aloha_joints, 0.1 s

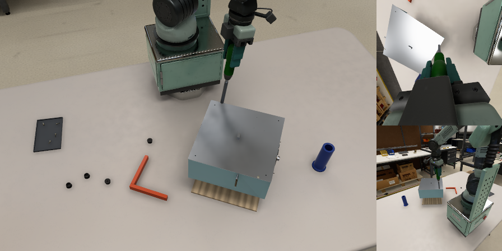R joints -34 -4 -9 129 -12 53 114, 296 63 370, 9 -13 -99, -99 -13 -8, 34. Camera 1046 -285 1085, -60 17 -78, 27 96 0
[-0.588, -0.062, -0.162, 2.248, -0.216, 0.932, 1.997, 0.37]

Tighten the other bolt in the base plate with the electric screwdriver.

[-0.548, -0.147, -0.238, 2.321, -0.131, 0.849, 1.832, 0.00]
